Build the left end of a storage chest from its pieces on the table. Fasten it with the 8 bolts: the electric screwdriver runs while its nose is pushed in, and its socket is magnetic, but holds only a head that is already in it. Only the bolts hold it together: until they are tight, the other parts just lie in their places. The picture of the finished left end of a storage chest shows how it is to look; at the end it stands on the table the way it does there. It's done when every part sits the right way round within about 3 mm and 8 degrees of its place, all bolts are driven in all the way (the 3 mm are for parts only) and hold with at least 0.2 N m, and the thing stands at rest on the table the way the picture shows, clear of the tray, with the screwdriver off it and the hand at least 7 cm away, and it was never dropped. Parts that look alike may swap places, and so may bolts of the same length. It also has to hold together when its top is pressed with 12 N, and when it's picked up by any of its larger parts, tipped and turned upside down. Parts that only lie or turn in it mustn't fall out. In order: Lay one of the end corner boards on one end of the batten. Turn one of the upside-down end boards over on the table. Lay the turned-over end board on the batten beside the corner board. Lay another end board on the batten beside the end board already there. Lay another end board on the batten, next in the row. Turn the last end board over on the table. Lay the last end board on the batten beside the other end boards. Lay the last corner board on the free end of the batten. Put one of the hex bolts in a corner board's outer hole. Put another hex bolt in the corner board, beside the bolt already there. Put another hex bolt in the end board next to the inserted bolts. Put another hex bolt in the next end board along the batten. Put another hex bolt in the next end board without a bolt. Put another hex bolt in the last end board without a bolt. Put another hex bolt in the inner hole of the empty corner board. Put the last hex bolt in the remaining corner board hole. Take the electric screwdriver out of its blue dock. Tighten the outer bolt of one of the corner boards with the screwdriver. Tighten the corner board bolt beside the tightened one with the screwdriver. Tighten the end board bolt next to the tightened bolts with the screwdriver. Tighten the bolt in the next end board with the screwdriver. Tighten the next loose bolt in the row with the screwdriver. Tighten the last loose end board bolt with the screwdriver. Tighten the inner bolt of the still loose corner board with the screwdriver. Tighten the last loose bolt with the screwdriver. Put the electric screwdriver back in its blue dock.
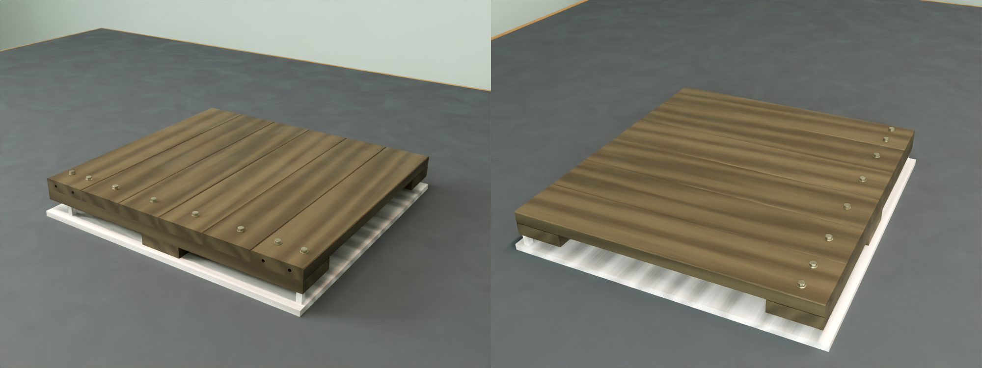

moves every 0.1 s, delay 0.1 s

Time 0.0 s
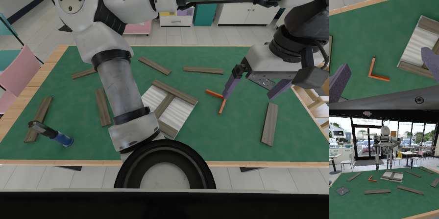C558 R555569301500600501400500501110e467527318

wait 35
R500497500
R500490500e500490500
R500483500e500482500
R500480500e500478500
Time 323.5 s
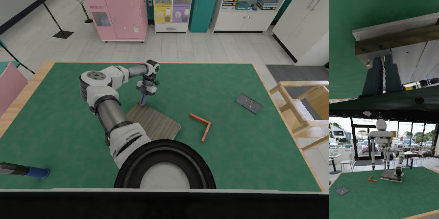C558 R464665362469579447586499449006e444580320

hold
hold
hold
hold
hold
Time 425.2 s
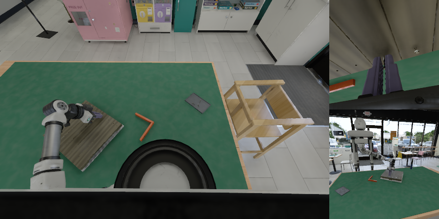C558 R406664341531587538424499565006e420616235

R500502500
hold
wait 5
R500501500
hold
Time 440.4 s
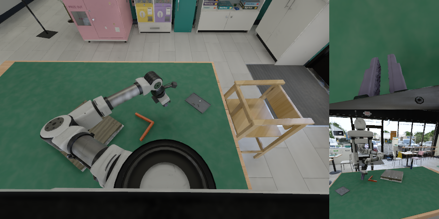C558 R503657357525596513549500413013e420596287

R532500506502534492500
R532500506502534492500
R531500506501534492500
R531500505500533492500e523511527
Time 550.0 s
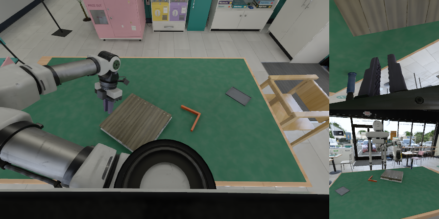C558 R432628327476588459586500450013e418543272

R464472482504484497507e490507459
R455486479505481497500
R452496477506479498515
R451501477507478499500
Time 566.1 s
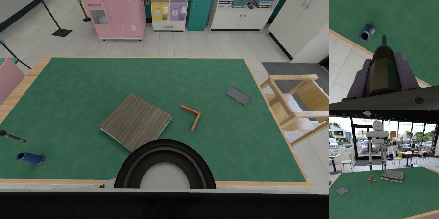C558 R351602295500600500574500567034e416548231

R542501539500517499500
R542501539500517500500
R542502539500517500500
R543502539501517500500
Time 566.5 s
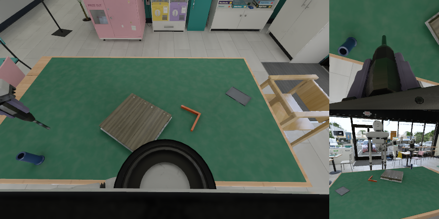C558 R369603311500600499588500548034e416546233

R543502539501518499500
R542501538500518499500
R542502538500517500500
R542503538500517500500
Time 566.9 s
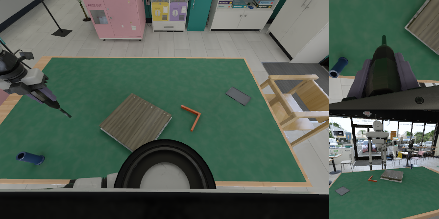C558 R386604327501600499597500524034e415546241

R542503537500517500500
R542502537500517500500
R543501538500517500500
R543501538500517500500
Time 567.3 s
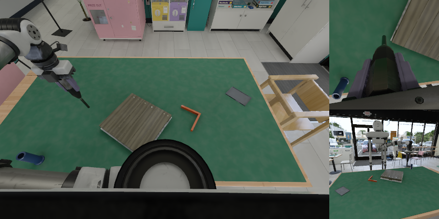C558 R403606342500600499600500501034e414546252

R542501538501517500500
R541501538501517499500
R541501538500517499500
R542501538500517500500
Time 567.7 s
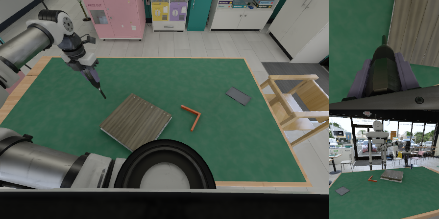C558 R421607358500600499597500476034e416547267

R541502537500517500500
R539502535501516500500
R532504529501514500500
R525507523501511500500
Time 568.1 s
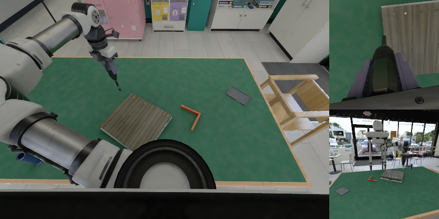C558 R437608373500600499589499454034e420549284

R515515514500506500500
R508522507500503500500
R502522501
R501517500
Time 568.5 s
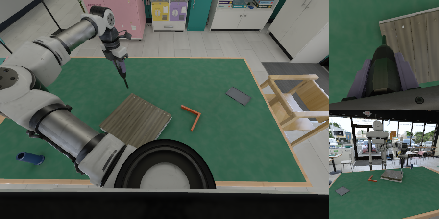C558 R445614379500600499584500445034e423553291

R500509499
hold
R500499500
hold
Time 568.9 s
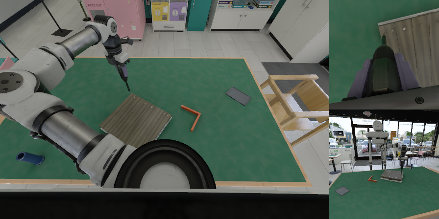C558 R445619380500600499583500445034e422555291

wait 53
R501503500
R501509500499500501500
R501515500
R500517500
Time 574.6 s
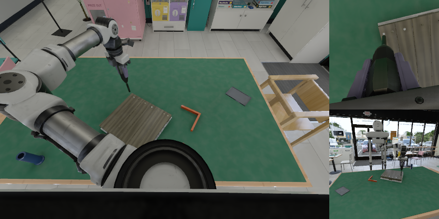C558 R445622380499600499583500445034e422556292

R500517500
R500515500
R500512500
R500508499
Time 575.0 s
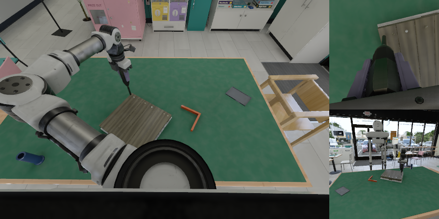C558 R445629380499600498583500445034e422559293

R500506499
R500506499
hold
hold
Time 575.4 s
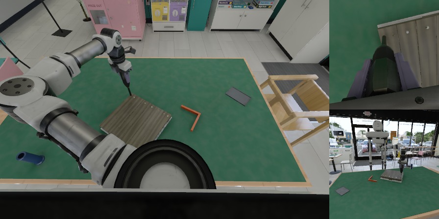C558 R445631380499600499583500445034e422561293

R500504500
hold
R500505500
hold
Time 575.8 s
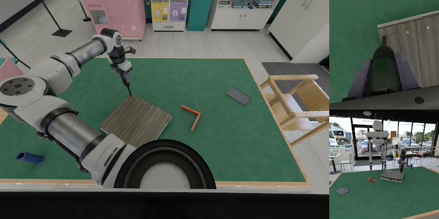C558 R445631380499600499583500445034e422561293

hold
R500505499
hold
hold
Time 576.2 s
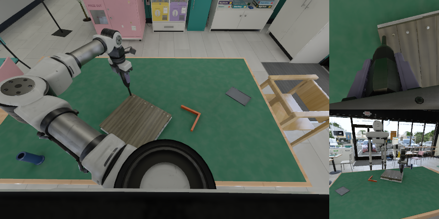C558 R445631380499600499583500445034e422561293

R500505500
hold
R500505500
hold
